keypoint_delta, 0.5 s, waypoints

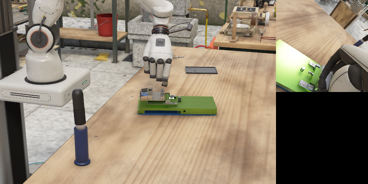R 99 575 1651, 0 100 0, -9 0 -100, 0, tips 24 58 154, 27 74 156, 10 64 89, -15 61 80, -31 59 72. Base. Camera 1415, 0 34 94, 100 0 0

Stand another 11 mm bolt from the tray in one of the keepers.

R517530503500500499500500499t501505497i501496498m500500500r500500500l501499501 B500500500
